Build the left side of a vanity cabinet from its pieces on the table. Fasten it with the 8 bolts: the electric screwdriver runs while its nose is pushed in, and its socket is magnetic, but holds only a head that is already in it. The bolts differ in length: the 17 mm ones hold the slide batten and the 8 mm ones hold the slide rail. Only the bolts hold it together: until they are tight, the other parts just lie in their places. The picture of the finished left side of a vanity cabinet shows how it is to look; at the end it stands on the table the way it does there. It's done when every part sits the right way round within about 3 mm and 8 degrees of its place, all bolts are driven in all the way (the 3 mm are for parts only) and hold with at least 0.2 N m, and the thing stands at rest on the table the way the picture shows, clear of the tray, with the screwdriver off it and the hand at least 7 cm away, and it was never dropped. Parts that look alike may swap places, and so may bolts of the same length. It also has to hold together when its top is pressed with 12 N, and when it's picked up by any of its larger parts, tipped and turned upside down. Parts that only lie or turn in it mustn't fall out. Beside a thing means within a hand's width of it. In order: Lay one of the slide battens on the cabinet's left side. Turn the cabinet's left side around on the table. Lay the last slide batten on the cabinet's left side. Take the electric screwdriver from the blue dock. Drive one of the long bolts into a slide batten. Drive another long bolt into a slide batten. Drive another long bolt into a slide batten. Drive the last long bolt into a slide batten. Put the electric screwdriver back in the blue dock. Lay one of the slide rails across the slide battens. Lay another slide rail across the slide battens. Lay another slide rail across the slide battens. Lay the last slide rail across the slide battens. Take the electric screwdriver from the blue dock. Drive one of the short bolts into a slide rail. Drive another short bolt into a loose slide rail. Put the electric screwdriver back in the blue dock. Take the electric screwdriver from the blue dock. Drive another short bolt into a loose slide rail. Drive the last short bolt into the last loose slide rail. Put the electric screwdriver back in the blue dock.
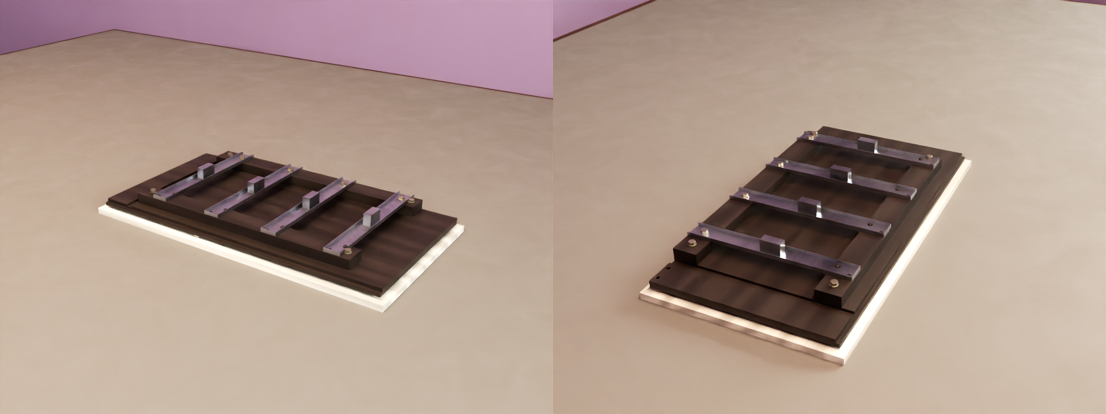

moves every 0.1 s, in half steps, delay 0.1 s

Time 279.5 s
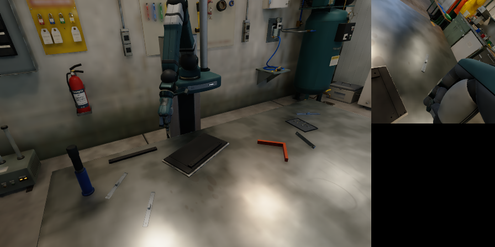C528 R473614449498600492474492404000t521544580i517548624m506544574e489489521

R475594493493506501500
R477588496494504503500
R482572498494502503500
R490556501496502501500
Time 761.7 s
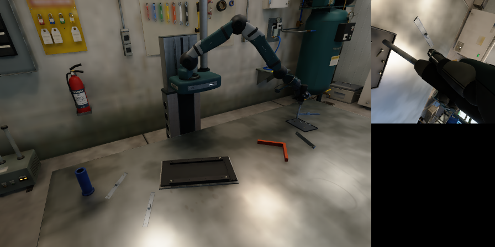C528 R675612517547548426568533565000t566596578i521532573m505534571e572512552

R523502484500502500500
R512506495
R503510500
R499508501
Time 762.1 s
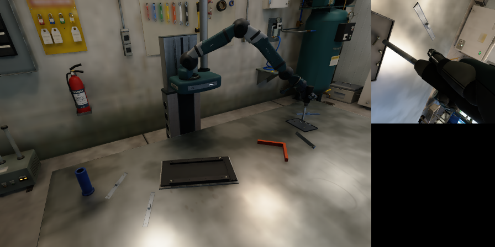C528 R679613514546548425569533564000t566596578i521532573m505534571e574516550

R494504503
R487502504
R479500503
R472498499501502499500
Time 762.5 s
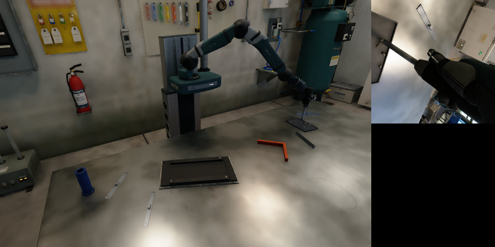C528 R677614514546548425569533564000t566596578i521532573m505534571e574515550

R470498495
R472498488501504501500
R475498482501504501500
R478498477501504501500
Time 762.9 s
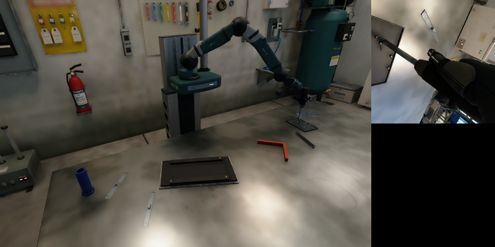C528 R672614513545548425570533563000t566596578i521532573m505534571e571512549

R482500475501504501500
R488498473501504501500
R495498472500506500500
R501496472
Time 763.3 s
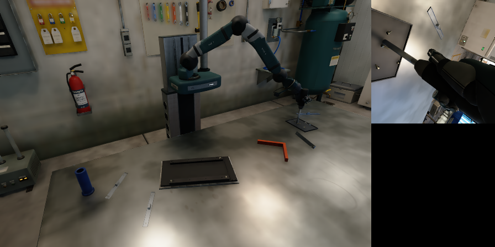C528 R669614506542548423573533560000t566596578i521532573m505534571e571512547

R504498475500504500500
R508498479
R510498485501502501500
R509498489501502501500
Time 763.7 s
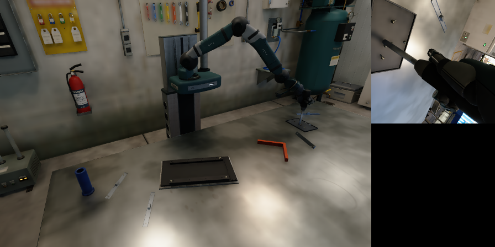C528 R670614502540548422574533559000t566596578i521532573m505534571e571513545

R507498493
R504500496
R504498499
R503494500
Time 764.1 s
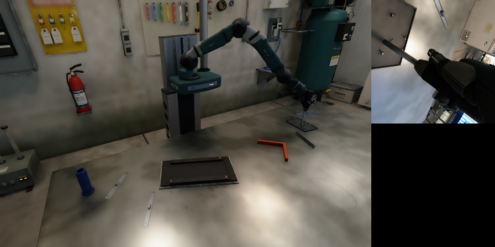C528 R671614500540548422574533558000t566596578i521532573m505534571e572515545

R500488503
R500480506
R497478514
R493486525500496500500
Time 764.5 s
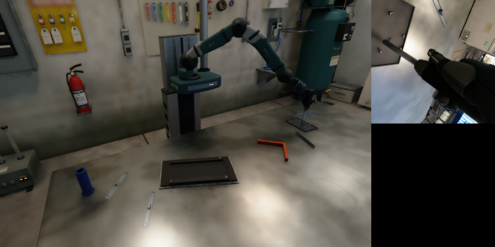C528 R671612501540548422574533558000t566596578i521532573m505534571e570512545

R492494529500496500500
R494500520
hold
hold
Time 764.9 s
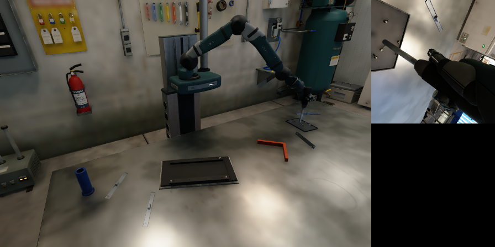C528 R670611505542548423573533560000t566596578i521532573m505534571e570511547

hold
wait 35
R504500493
R512500481500502500500
R515504475503504500500
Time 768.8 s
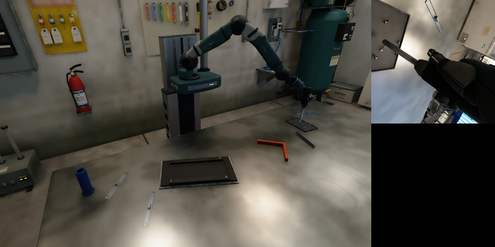C528 R671611504541548422573533560000t566596578i521532573m505534571e570512546

R512506478503504500500
R506506486
R500508494500500500500
R497508500
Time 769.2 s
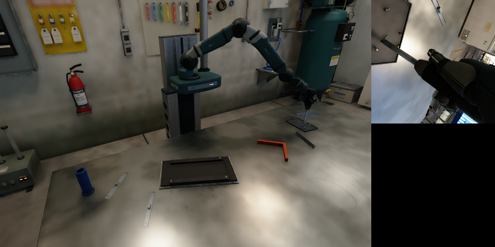C528 R673612499540548422575533558000t566596578i521532573m505534571e572515544

R499506501
R500502508
R501500518500498500500
R502500526500496500500
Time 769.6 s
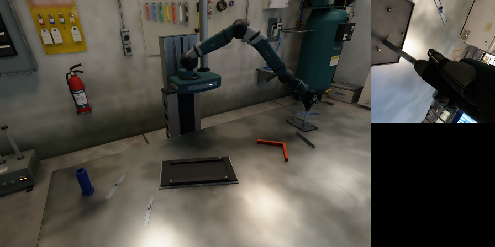C528 R673614501540548422574533559000t566596578i521532573m505534571e572515545

R503498530500496500500
R502500531500496500500
R502502534500494500500
R502502534501494501500
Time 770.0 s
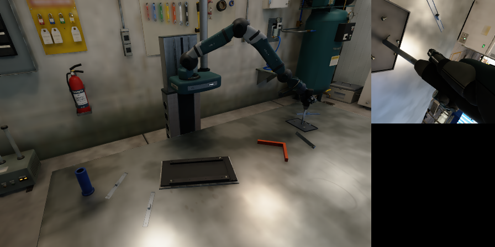C528 R674614507543547423572533561000t566596578i521532573m505534571e572514548

R502502534
R502502534501496499500
R503502535500494500500
R502504534500494500500
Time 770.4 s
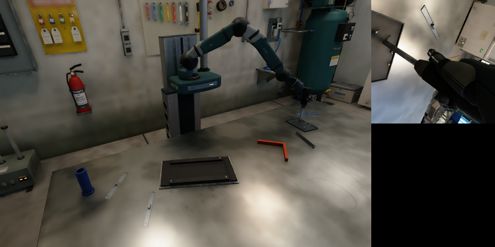C528 R674614513546548425570533563000t566596578i521532573m505534571e572513550

R502504531500494500500
R500504527
R501504521500496500500
R497504514
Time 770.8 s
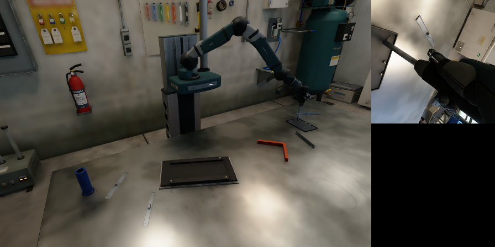C528 R675614519548548427568533566000t566596578i521532573m505534571e573512553

R493502507
R491502505
R491502505
R491504508
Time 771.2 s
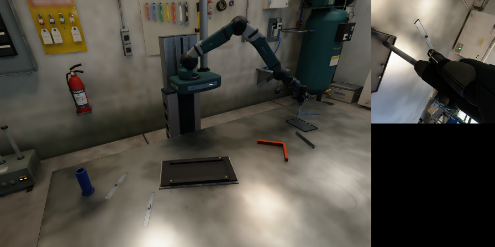C528 R674614521549547427567533566000t566596578i521532573m505533571e572512553

R491506511
R492504512503498503500
R494502514
hold
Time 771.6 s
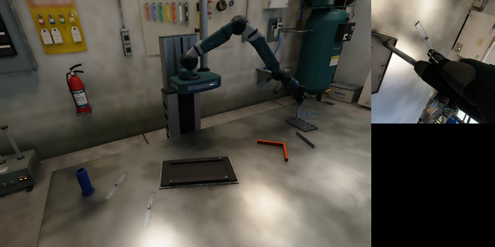C528 R672614521549547427567533566000t566595578i521532573m505533571e572511553

R498500510
R500494508503500500500
R498488507
R493484510
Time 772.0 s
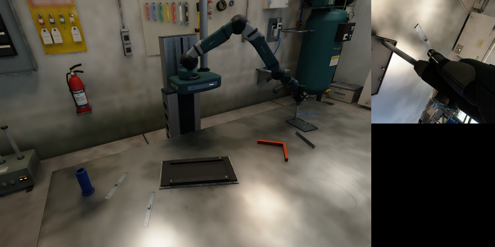C528 R672613523549548427567533567000t566595578i521532573m505534571e571510554

R484486518503498500500
R476492525
R475496523500496500500
R482500516
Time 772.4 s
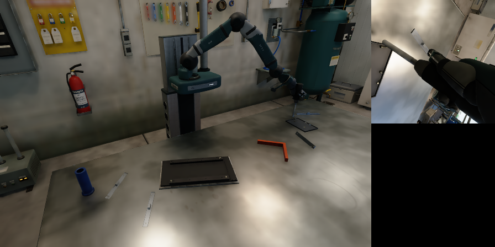C528 R668611527551548428566533568000t566596578i521532573m505534571e569506556

R491498508
hold
hold
hold
